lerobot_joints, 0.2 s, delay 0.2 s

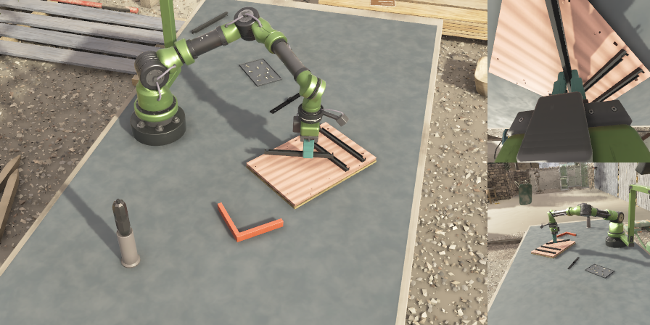R joints -37 69 -78 87 39 96 94, 483 -47 57, 0 1 -100, -19 98 1, 13. Camera 716 -1380 1203, -23 71 -66, 96 29 -2
{"j1.pos": -36.9, "j2.pos": 69.4, "j3.pos": -77.7, "j4.pos": 86.8, "j5.pos": 39.4, "j6.pos": 95.8, "j7.pos": 93.9, "grip.pos": 14}

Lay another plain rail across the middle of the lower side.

{"j1.pos": -34.0, "j2.pos": 75.7, "j3.pos": -83.2, "j4.pos": 82.1, "j5.pos": 42.7, "j6.pos": 103.5, "j7.pos": 123.7, "grip.pos": 0}
